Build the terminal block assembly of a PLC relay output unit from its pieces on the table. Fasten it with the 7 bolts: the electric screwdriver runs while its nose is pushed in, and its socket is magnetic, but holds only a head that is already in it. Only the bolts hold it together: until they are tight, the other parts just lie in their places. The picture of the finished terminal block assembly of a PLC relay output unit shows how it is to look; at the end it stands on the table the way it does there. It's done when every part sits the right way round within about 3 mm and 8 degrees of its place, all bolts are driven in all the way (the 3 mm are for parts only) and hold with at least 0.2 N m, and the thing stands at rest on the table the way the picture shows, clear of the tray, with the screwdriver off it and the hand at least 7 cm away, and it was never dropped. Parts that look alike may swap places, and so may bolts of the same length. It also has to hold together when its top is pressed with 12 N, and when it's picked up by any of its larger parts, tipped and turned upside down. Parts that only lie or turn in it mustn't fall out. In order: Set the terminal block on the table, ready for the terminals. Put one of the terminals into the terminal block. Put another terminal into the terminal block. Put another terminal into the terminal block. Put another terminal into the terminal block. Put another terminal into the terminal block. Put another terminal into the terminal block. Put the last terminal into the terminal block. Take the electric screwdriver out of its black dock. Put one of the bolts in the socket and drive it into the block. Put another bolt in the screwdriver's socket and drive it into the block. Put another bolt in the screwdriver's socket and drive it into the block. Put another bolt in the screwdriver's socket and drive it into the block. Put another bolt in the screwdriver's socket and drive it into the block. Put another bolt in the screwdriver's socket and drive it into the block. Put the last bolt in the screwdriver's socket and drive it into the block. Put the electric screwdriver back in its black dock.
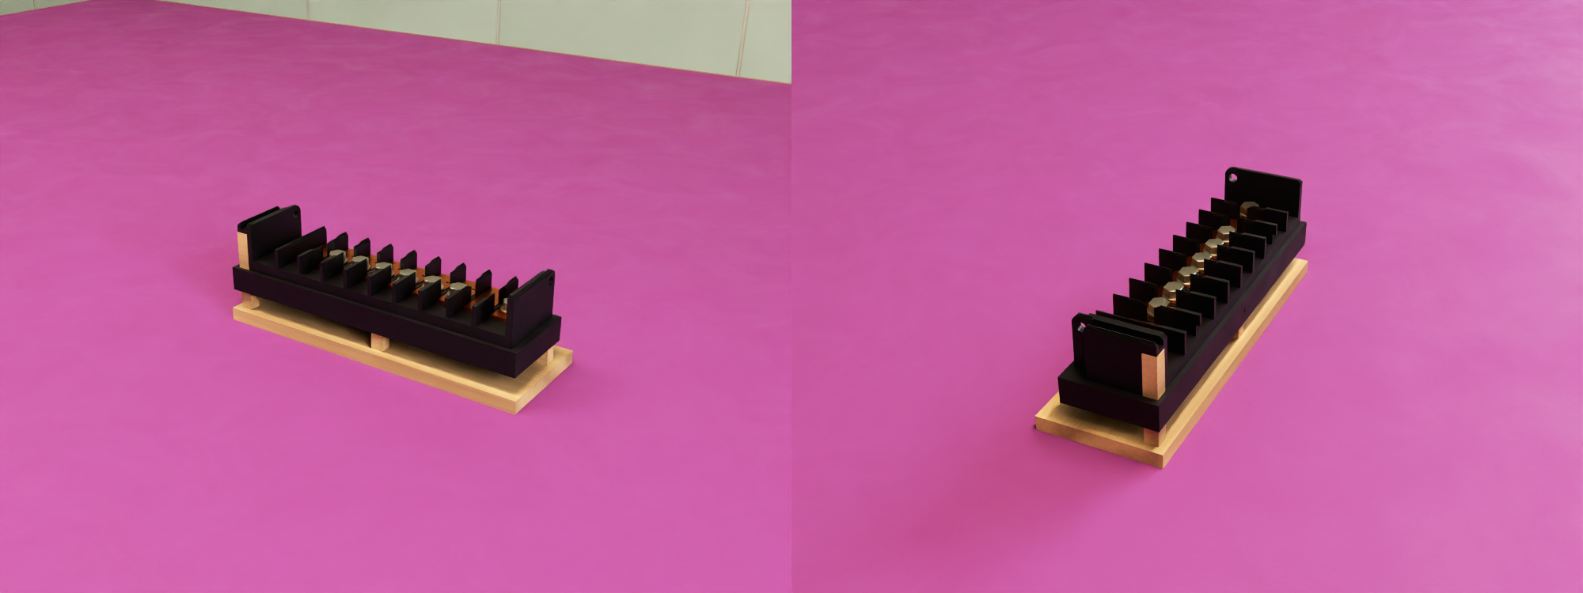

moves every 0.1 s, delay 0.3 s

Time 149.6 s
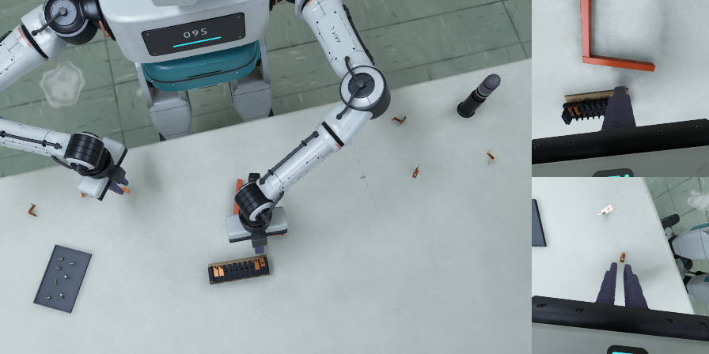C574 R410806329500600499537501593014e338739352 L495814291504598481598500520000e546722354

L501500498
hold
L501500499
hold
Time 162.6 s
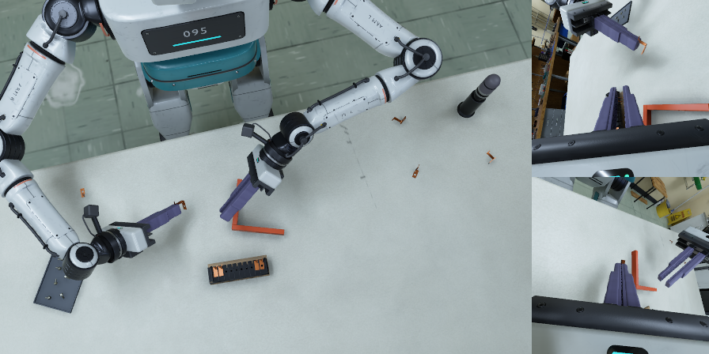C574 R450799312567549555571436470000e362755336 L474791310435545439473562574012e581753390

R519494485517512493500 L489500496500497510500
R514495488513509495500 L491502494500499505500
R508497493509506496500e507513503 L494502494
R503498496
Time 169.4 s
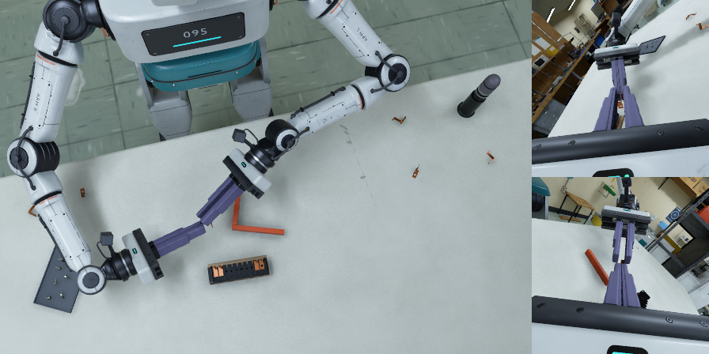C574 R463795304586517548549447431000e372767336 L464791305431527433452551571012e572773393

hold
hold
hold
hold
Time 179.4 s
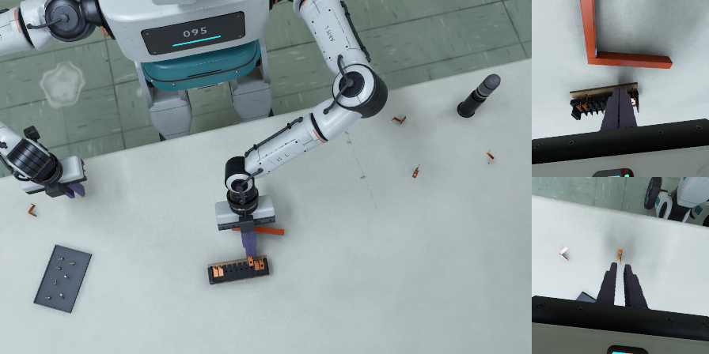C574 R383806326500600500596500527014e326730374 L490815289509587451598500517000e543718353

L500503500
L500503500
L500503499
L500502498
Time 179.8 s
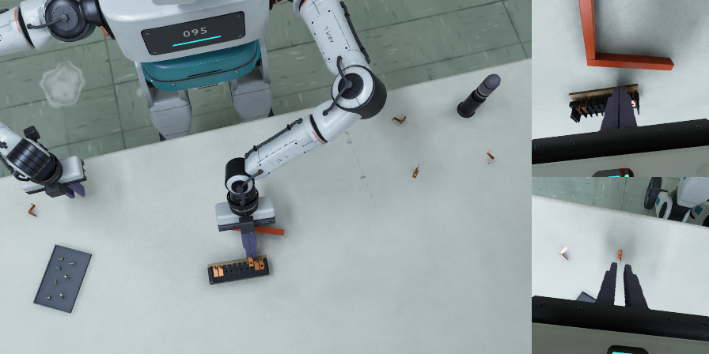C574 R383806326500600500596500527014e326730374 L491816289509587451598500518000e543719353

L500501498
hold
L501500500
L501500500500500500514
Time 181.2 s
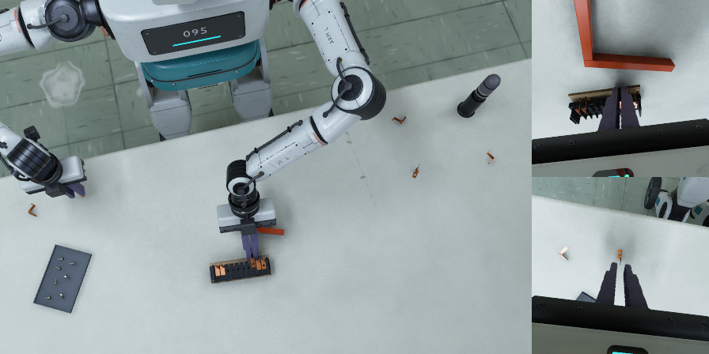C574 R383806326500600500596500527014e326730374 L491817288509587451598500518004e543720353

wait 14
L499500502
L499499503
L499499504
L499497505
L499495505502500500500
L500495503506499501500
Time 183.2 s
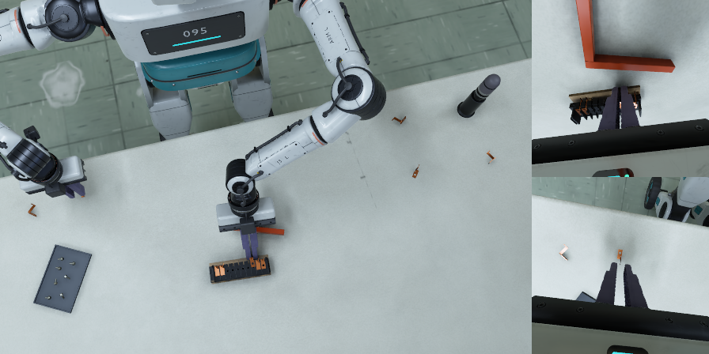C574 R383806326500600500596500527014e326730374 L491817289509587451598500517004e543720353

L500497501511499501500
L500497500514500502500
L500497500515501503495
L500498500514500502500
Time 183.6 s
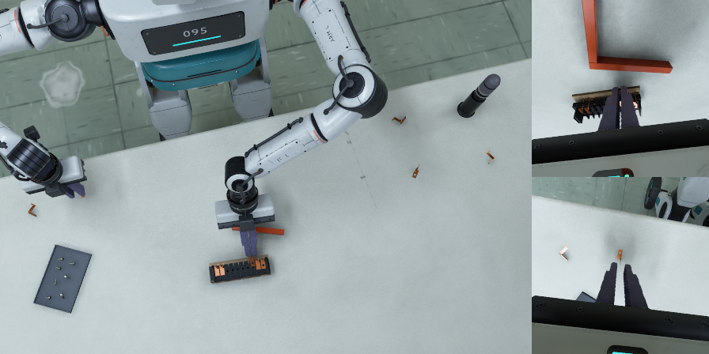C574 R383806326500600500596500527014e326730374 L490815291508590457598500518004e543718353

L500499499511500502500
L499499499506500501500
L500500499
L501500499500500500500
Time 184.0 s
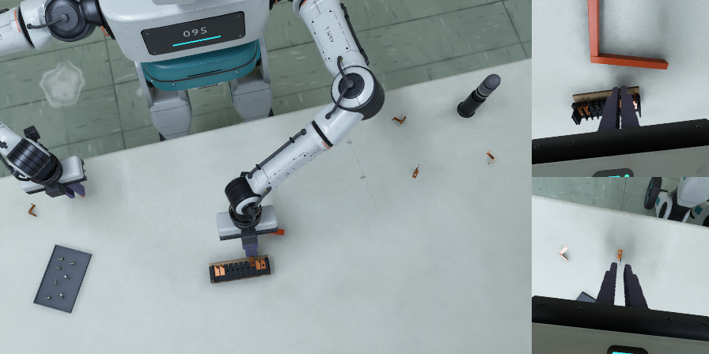C574 R383806326500600500596500527014e326730374 L490814290504598479598500518000e542721352

L501500498
L501500498
L502500499
L502500499e499497500
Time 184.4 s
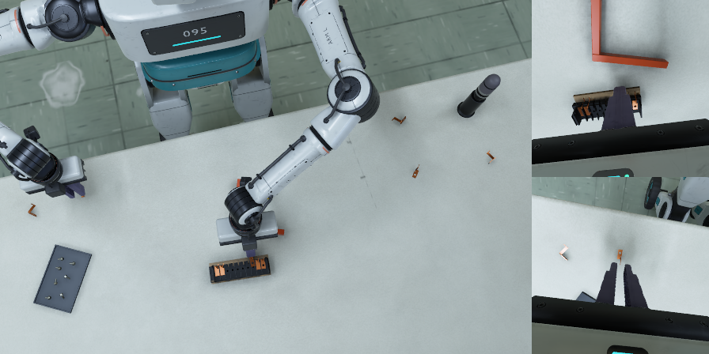C574 R383806326500600500596500527014e326730374 L490814290504598480598500518000e541721352

L502501498
hold
L501500499
L501500498
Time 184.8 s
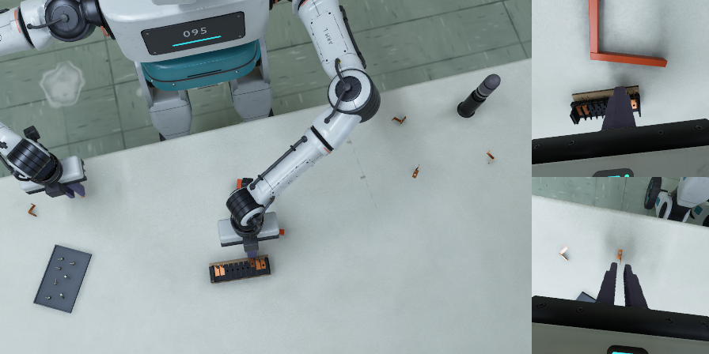C574 R383806326500600500596500527014e326731374 L491814289504598480598500518000e541721352

L501500498
L500500498
L500500498
L499500498
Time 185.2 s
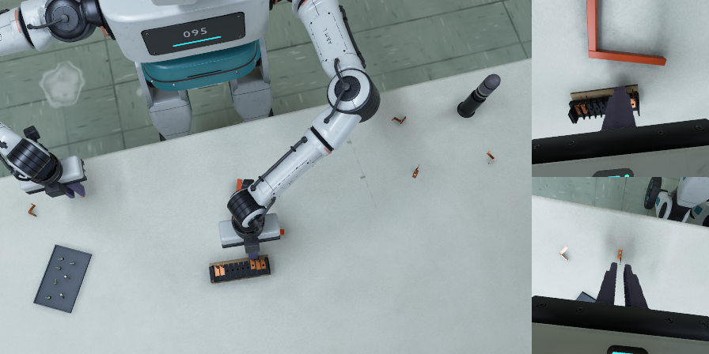C574 R383806326500600500596500527014e326731374 L492814288504598480598500518000e541721352

L499500498
L500500498
hold
L500501500
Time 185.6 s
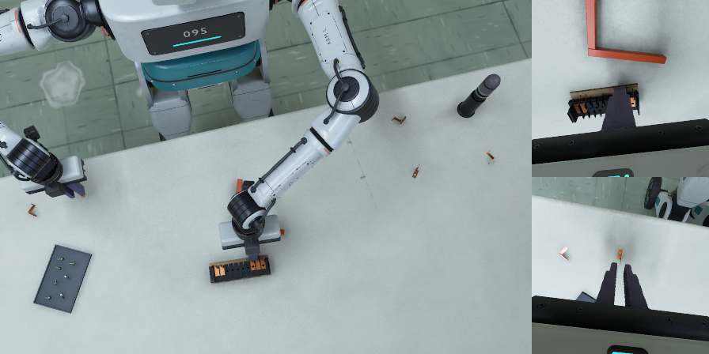C574 R383806326500600500596500527014e326731374 L491814288504598480598500518000e540721352

L499500502
L499498504
L500495505
L499493506
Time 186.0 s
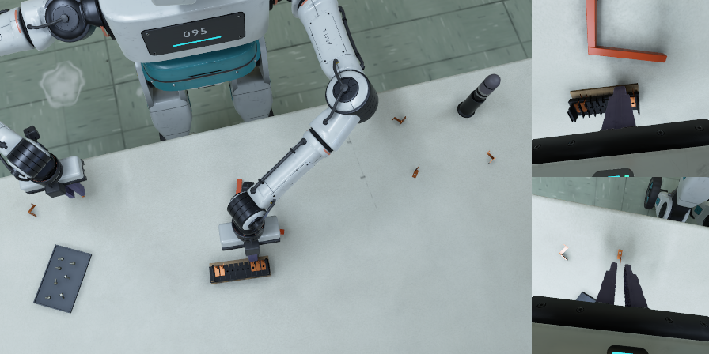C574 R383806326500600500596500527014e326731374 L491814288504598480598500518000e540721352

L498492506
L499492505
L499493503
L499496502
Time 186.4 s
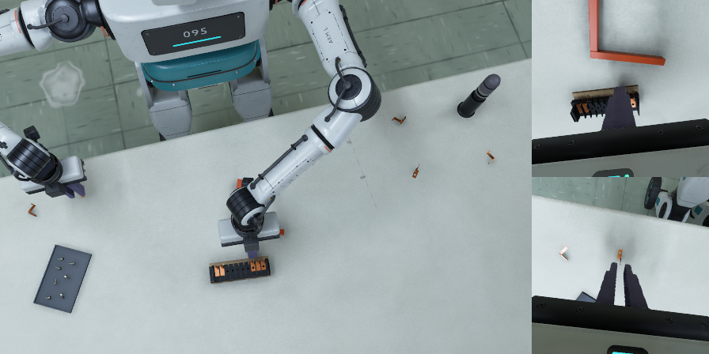C574 R383806326500600500596500527014e326731374 L491812290504598480598500518000e542719353

L500499501
hold
hold
hold
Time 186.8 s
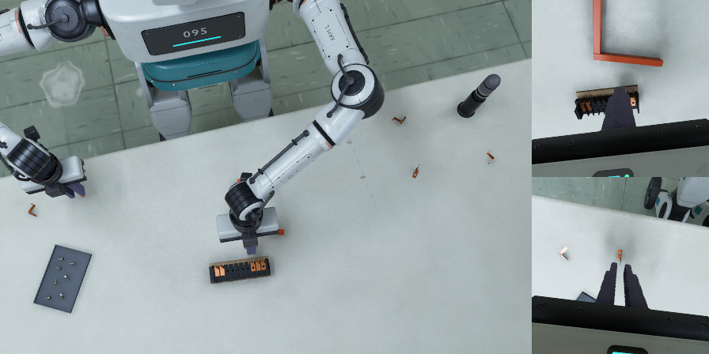C574 R383806326500600500596500527014e326731374 L491810291504598480598500518000e542718353

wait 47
R500501501
R499503502
R499505504
R499509506
R498512508
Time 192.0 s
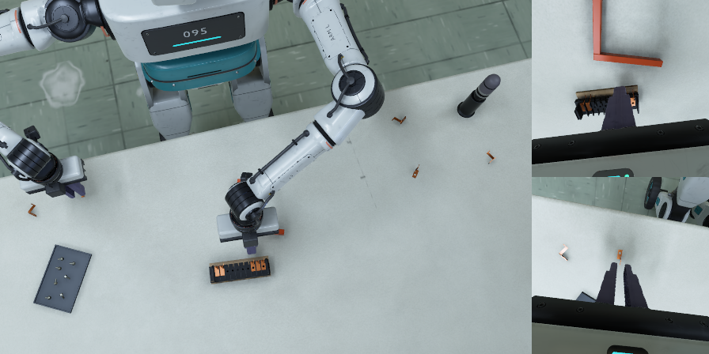C574 R383806327500600500596500527014e326730374 L491810291504598480598500518000e542718353

R498512507
R499511505
R499510503
R499508501500500501500
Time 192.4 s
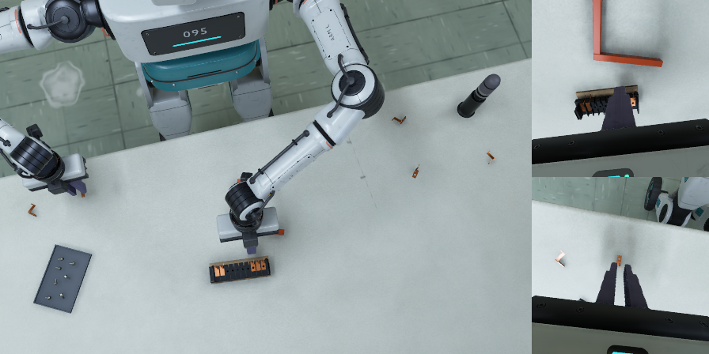C574 R382811330500600500596500527014e325730376 L491810291504598480598500518000e542718353

R500506500
R501504500
hold
hold
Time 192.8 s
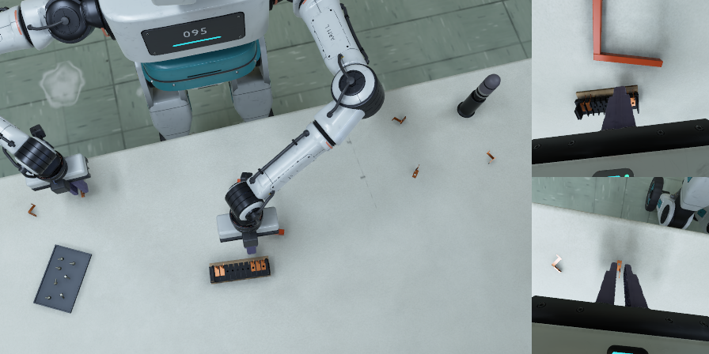C574 R382815330499600500596501527014e325730375 L491810291504598480598500518000e542718353

R500500500499500500486
hold
hold
hold
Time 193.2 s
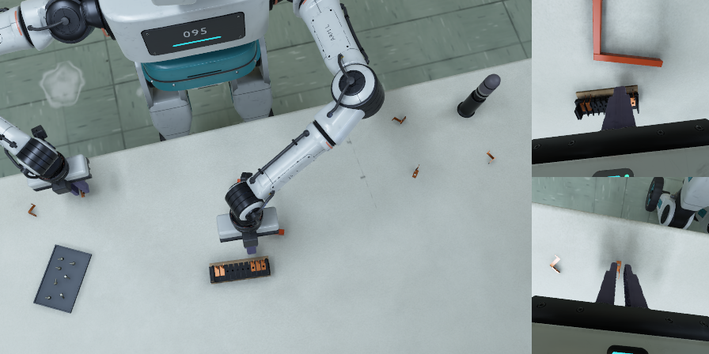C574 R382815330499600499596501527014e325730375 L491810291504598480598500518000e542718353

hold
hold
hold
hold
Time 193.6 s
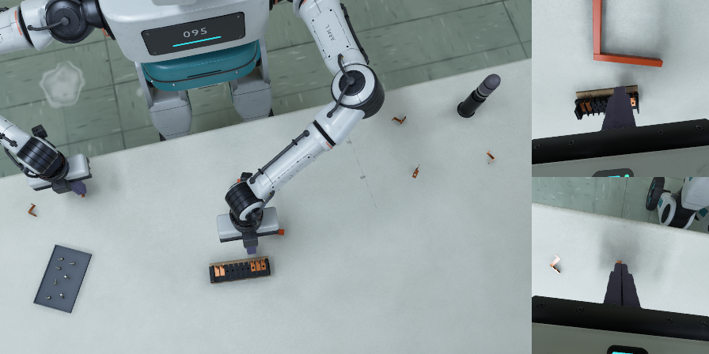C574 R382815330499600499596501527000e325730375 L491810291504598480598500518000e542718353

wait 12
R499497500
R499493500
R502489499501499498500 L500498500
R507485497501496496500 L500496500501500501500
R513485494500491493500 L498493501502498504514
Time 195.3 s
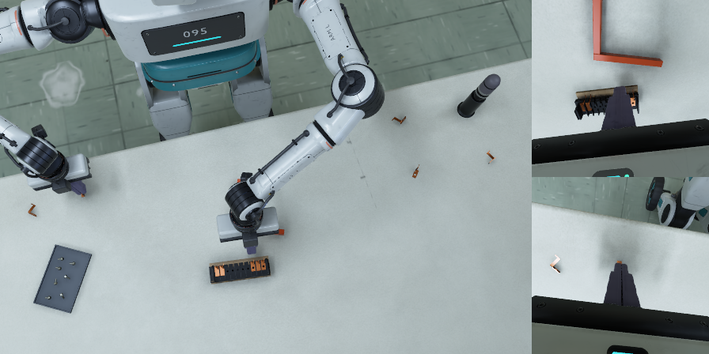C574 R382814330499600499596501527000e325730376 L491810291504598480598500518000e542718353

R521488492500486489500 L496491502504495507512
R529492490499481486500 L494490503507492511500
R534495488498478483500 L491491504509489515500
R536496487496477481500 L489492504510488518500e512510504
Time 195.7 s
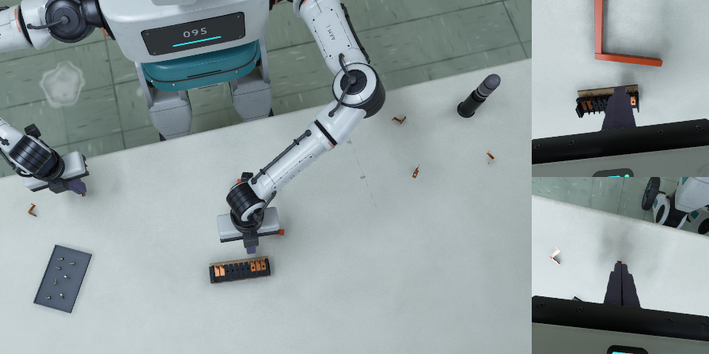C574 R386808328507600500593493536000e325729376 L490807291500598482598503520000e544718354

R537496487494478481500 L488493505511488519500
R537495487491479481500 L487493505511488520500
R537495486489480480500 L487493504511489520500
R537495485487481481500e504505491 L488493503511489520500
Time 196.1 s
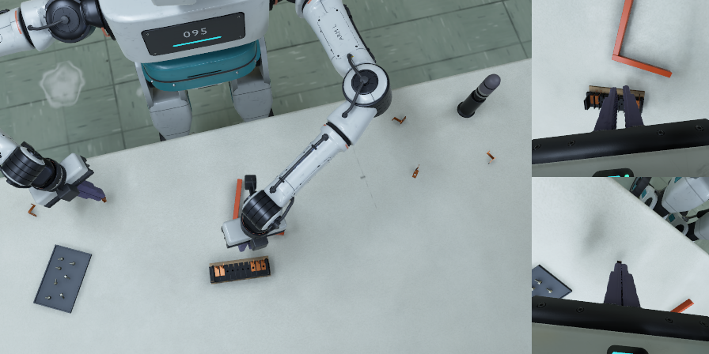C574 R403806322536593503568472568000e327733372 L485803293475597496588524540012e549723355

R537493484485482481500 L488492502511489520500
R536493483483484481500 L489491502510490521500
R535494483482485481500 L489491502510491521500
R535494482480487482500 L489490501510491521500
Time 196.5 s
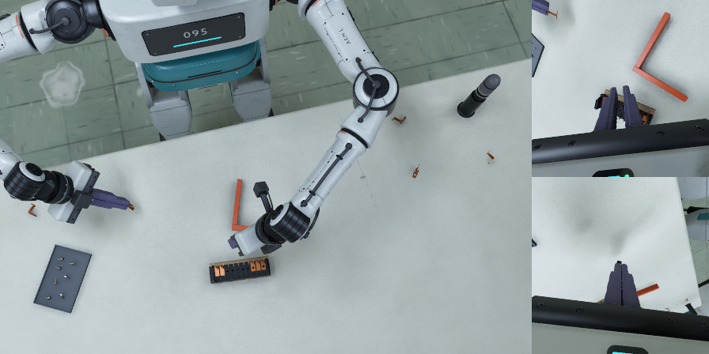C574 R418803316558581502539470587000e328736368 L480800294450586504572539558012e554731358

R535494480478489483500 L490490500510491521500
R535493479476492483500e509519490 L491490500510491521500
R535491478475494484500 L491489500509492521500
R533490478475496486500 L491489499508492521500e501532511
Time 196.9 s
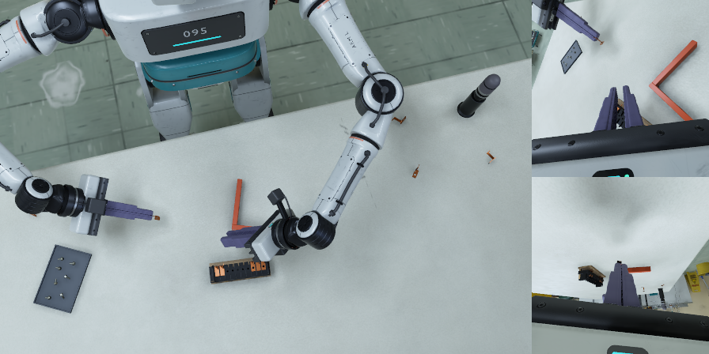C574 R434801308579561496512490599000e332744364 L476795295424565507548548573012e558742361

R531491479475498487500 L491490499508493520500e496536512
R526493481477500489500 L490493499507494516500e493533510
R520495486482501492500 L487496499505496512500
R513497491488501495500 L486499500502498507500
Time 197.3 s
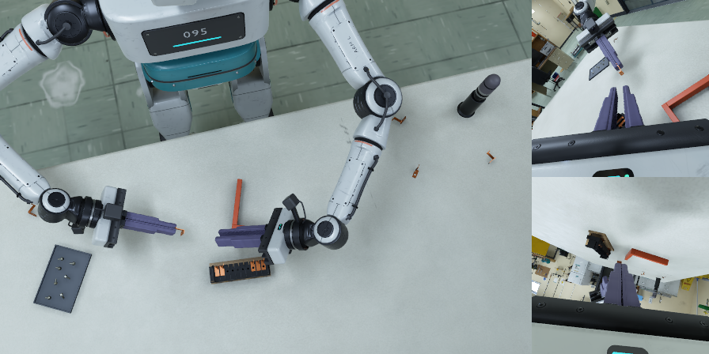C574 R449797299591538486505525597000e338755360 L472791295407537503522549584012e558756366

R506499495494501498500 L488501500501499503500
L491502500
L496501499
R501500500
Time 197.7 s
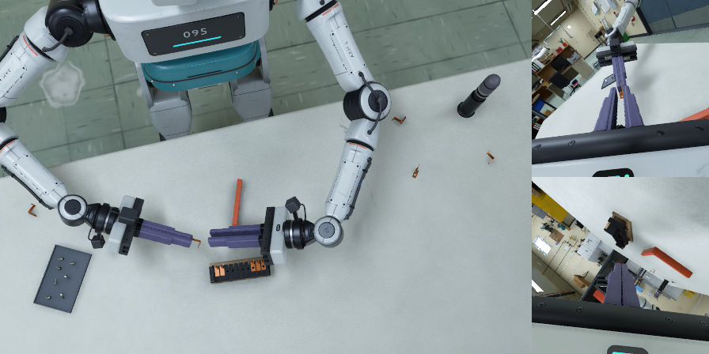C574 R457795293595523477510547588000e342764360 L466789294402522500510546588012e555763367

L500500500
R500499500499500500500
hold
hold
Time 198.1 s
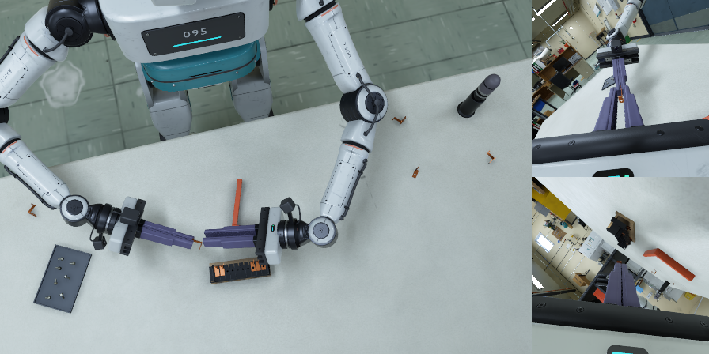C574 R457795293595523477510547588000e342764360 L465790294402522500510545588012e554763367

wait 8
L499500500
L498500500500500501500
L497501500
L496502500
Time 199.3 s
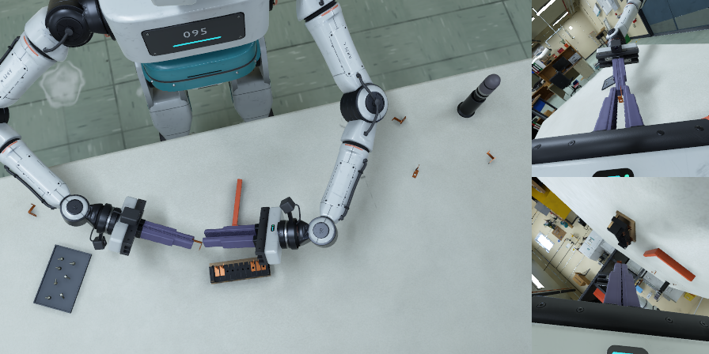C574 R457795293595523477510547587000e342764361 L465790294402522500510545588012e554763367

L494502500
L493502501
L493502501501500500500
L493502500
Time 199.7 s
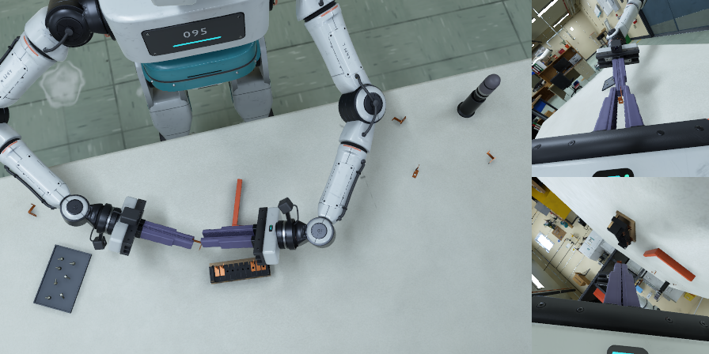C574 R457795293595523477510547587000e342764361 L463790294402521500510546588012e553764367

L494502500
L496501500
L498500500
hold
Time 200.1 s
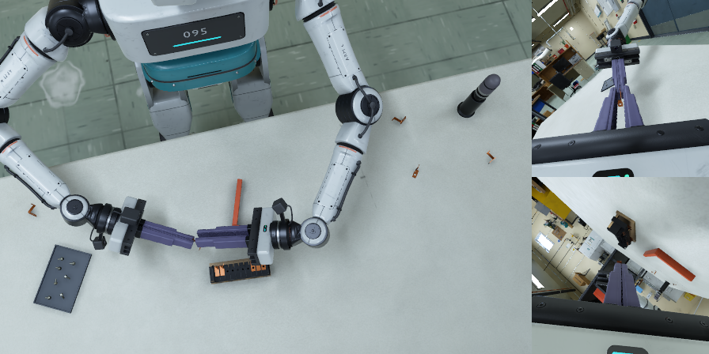C574 R457795293595523477510547587000e342764361 L460791294402521500510545589012e552765366

hold
hold
L500501500
hold
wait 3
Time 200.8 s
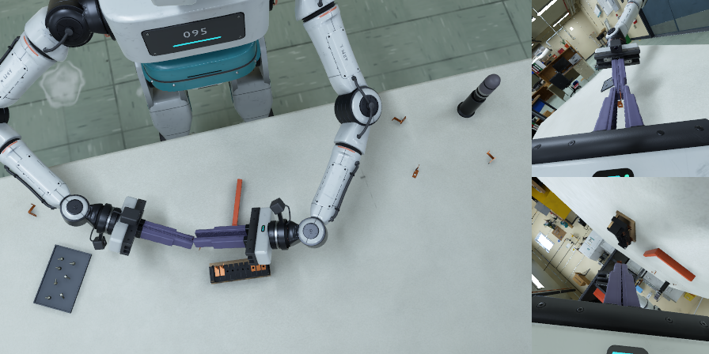C574 R457795293595523477510547587000e342764361 L460791294402521500510545589012e551765366

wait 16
L499499500
L499499500499500500500
hold
L500500500
L500499501
L500499501500500500488
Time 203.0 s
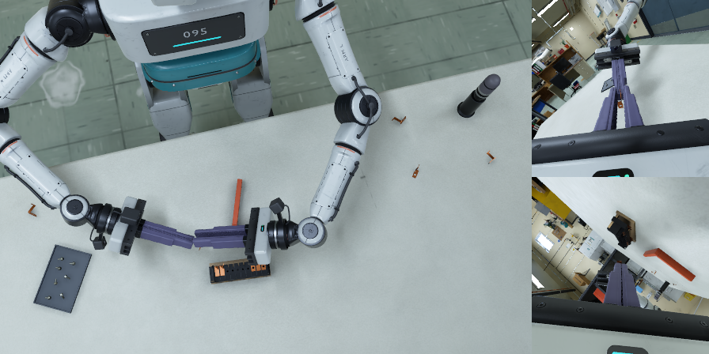C574 R457795293595523477510547587000e342764361 L459791294402521500510546588012e551765366

hold
hold
hold
hold
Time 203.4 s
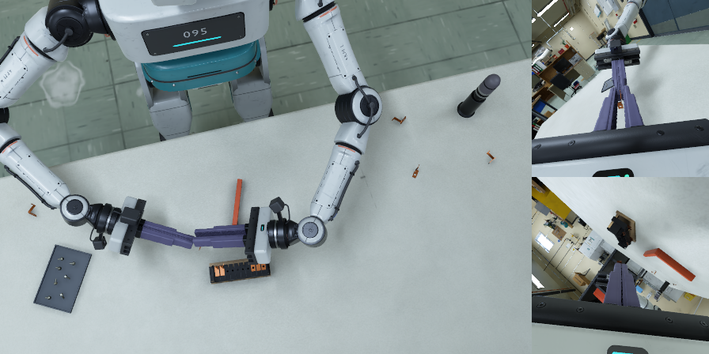C574 R457795293595523477510547587000e342764361 L459791295402521500510546588012e552765366

R500500500
R500500500500500500514
hold
hold
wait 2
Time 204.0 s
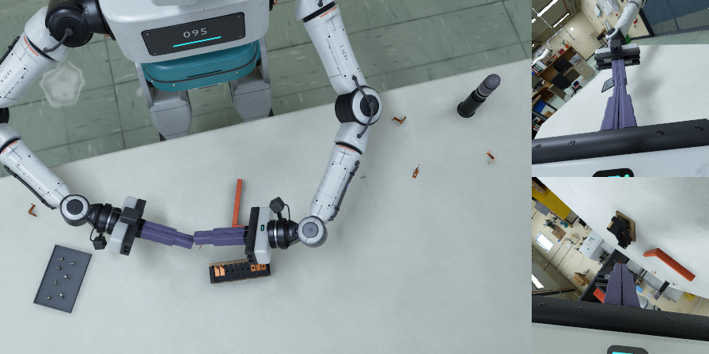C574 R457795293595523477510547588000e342764361 L459791294402521500510546588000e552765366

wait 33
R497499501
R492498502
R486497503
R480497504501500500500
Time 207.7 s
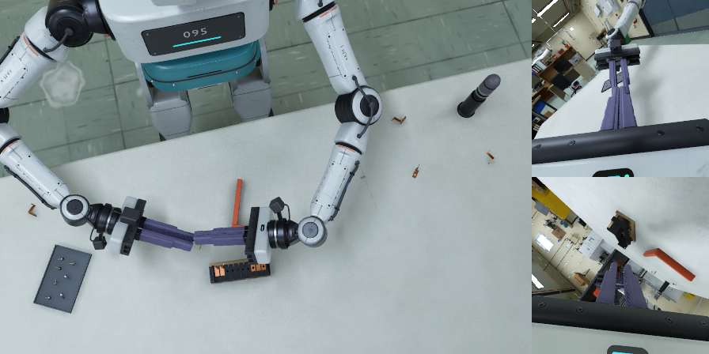C574 R457795293595523477510547588014e341764361 L459791294402521500510546588000e552765366

R474498507502499502500
R469500509503498505500 L500501500
R463503510506497508500 L501502501499502497500
R458507511508496511500 L502503502497504493500
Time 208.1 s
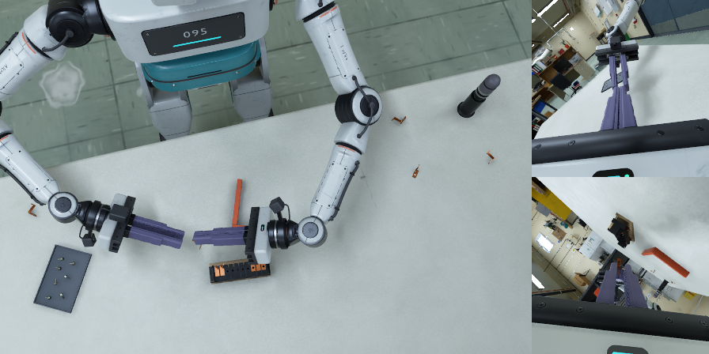C574 R448794295594525478509546588014e337760365 L459791295402521500510546588000e552765366

R454510510509496514500 L504505503495506489500
R452512510511498516500 L507508504494508484500
R452512511512500518500 L509510504493509480500
R451512511511502519500 L510511504492510479500
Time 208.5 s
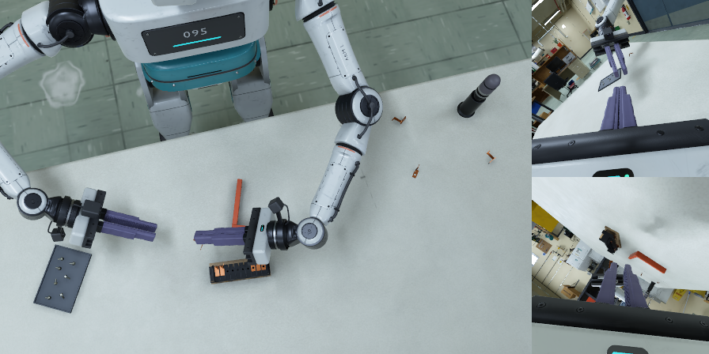C574 R430796300590542486497537593014e330747369 L460792295405531504519548586000e552761364

R451511510511504520500 L512511503491510478500e499471489
R451511509511506521500 L514510502490509478500
R450510507511507521500 L516510500489509478500
R450510507510509521500 L516509499488509478500
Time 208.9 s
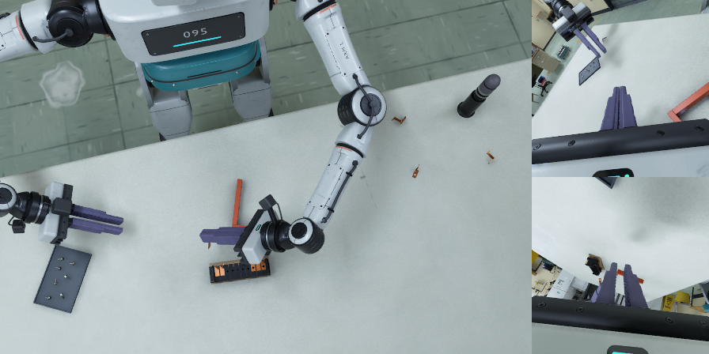C574 R408801304574567493493518598014e326735374 L465797297421560512546547575000e551750359

R450510508509511521500 L516509498488508478500
R450510509508512521500 L516509497487508479500e497475495
R450509509507514521500 L517508496486508479500
R452508509506515521500 L517507495485508480500
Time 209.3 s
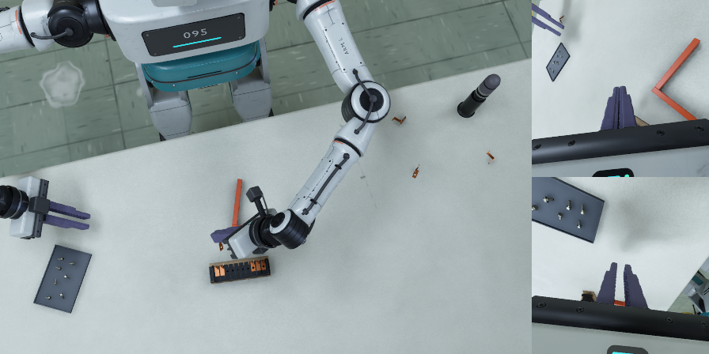C574 R383806308544590496506501600014e325728377 L472802297450586506573538557000e550739356

R454506508505515520500 L517506494485508480500
R458504506504514518500 L517506492484508481500
R467503505503512515500 L515506492483509482500
R477502504502509511500 L515506492483509482500e496484499
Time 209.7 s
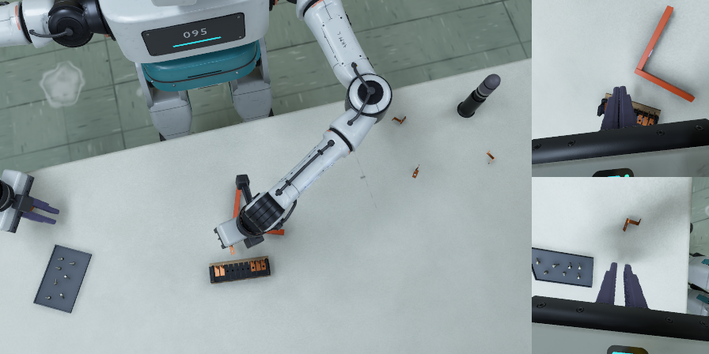C574 R364809311517598497526498596014e324723380 L479805295475597492587526542000e549730355

R488501503 L514505491482509483500
R496501502501501502500 L511506491483508486500
R499501501 L508509493486507489500
L506511494490505492500
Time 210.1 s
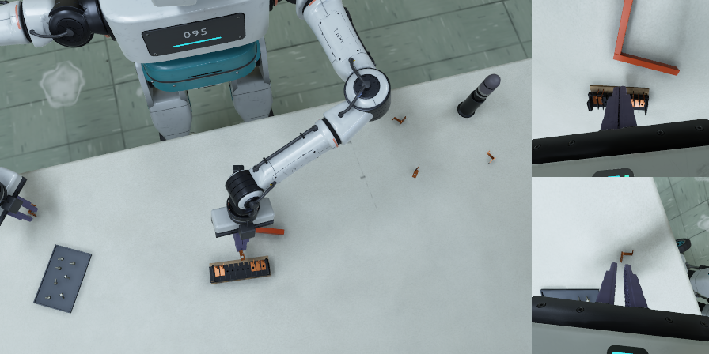C574 R353810313501600499539500592014e324722380 L486808291499594467597509524000e548723355

L502512497495503496500
R500500500 L500510499498501499500
L501506499
L501502500500500500500
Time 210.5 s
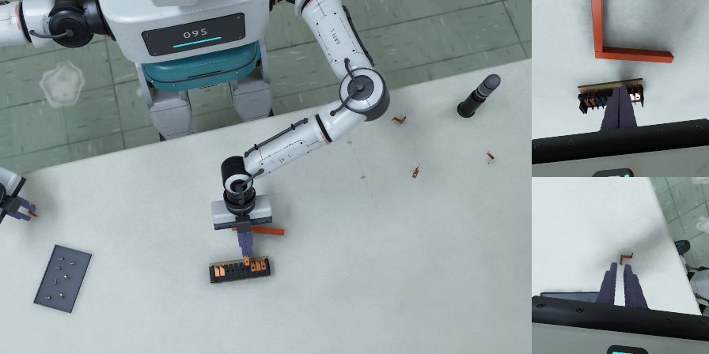C574 R353810313500600500539500592014e324722380 L488813289507588452599500515000e546724354

hold
hold
hold
L499500500
hold
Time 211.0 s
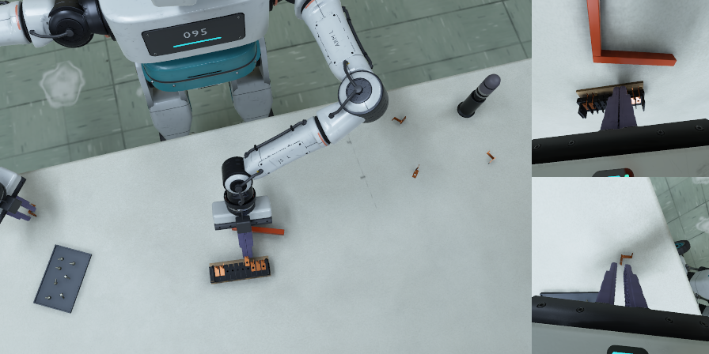C574 R353810313500600500539500592014e324722380 L488814289507587452599500515000e546725354

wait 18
L501501500
L501502499
L500502499499500500500
L500503499
L500503500
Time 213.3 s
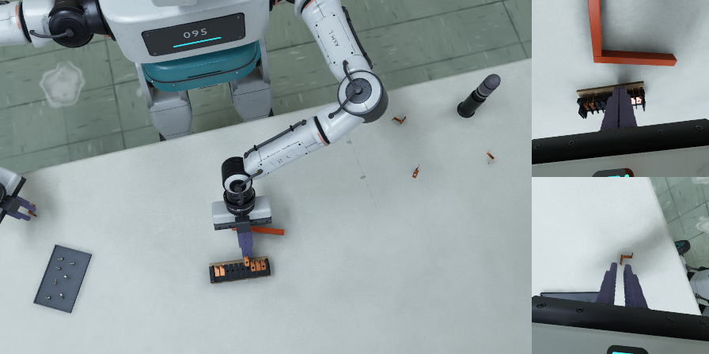C574 R353810313500600500539500592014e324722380 L488814289507587452599500515000e546726354

L500503499
L500503499
L500503500
L500503500
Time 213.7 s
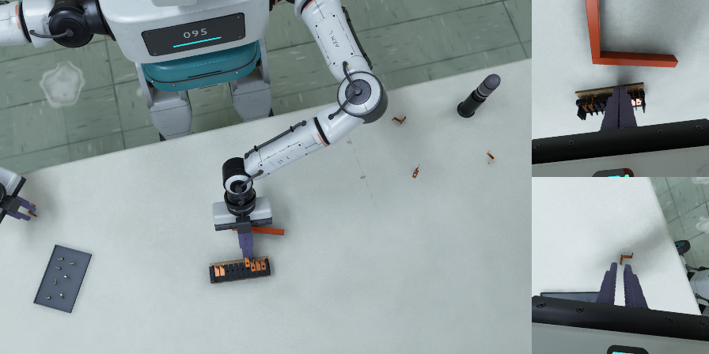C574 R353810313500600500539500592014e324722380 L488815288507587451599500515000e546727354

L500504500
L500503499
L500502499
L501501499
